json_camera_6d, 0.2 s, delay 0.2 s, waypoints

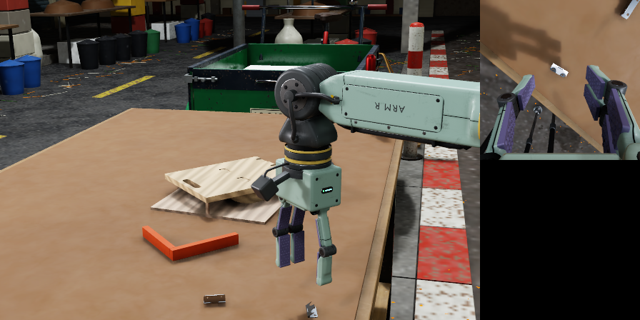R 94 146 937, 2 96 28, -52 -23 82, 66. Base. Camera 483, -2 -96 -28
{"arm": {"position": [0.094, 0.146, 0.937], "rotation": [-0.853, 0.159, -0.497, -0.521, -0.228, 0.822], "gripper": 0.066}, "base": [0.000, 0.000, 0.000]}

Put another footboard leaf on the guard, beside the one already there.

{"arm": {"position": [0.095, 0.153, 0.940], "rotation": [-0.903, 0.134, -0.408, -0.430, -0.244, 0.869], "gripper": 0.044}, "base": [0.000, 0.000, 0.000]}
